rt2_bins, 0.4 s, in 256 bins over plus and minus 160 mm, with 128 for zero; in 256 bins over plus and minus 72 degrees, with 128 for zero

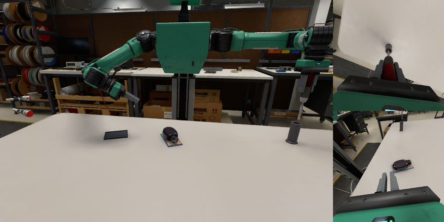R 508 -179 943, -29 80 -53, 94 34 0, 10. L 463 562 1013, 0 0 -100, 26 -97 0, 30. Base. Camera 1291 103 1170, -93 -16 -33, -17 99 0

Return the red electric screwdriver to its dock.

0 128 128 128 128 128 128 232 127 128 121 128 128 128 255 128 128 128
